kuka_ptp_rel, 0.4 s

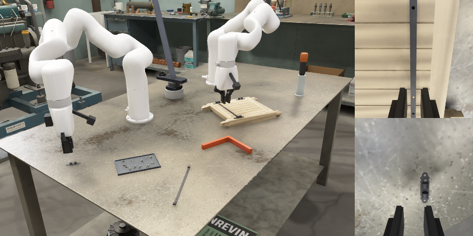R joints 22 -56 -95 129 -65 66 -85, 139 -762 73, 0 0 -100, 77 -64 0, 22. L joints 166 -55 -101 115 -61 67 -118, 365 -70 84, 1 0 -100, -51 -86 0, 15. Camera 1088 -1303 596, -58 71 -39, 78 62 -3

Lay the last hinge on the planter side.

L: PTP_REL {A1 -0.25, A2 0.15, A3 0.26, A4 0.39, A5 0.08, A6 -0.03, A7 0.18}
